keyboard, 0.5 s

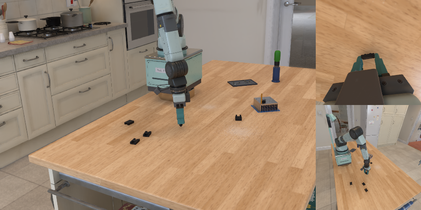R 71 600 1476, 5 100 1, 1 0 -100, 37. Camera 642, -1 34 94, 100 4 0

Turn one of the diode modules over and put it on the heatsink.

> a4 f5 l20 x10
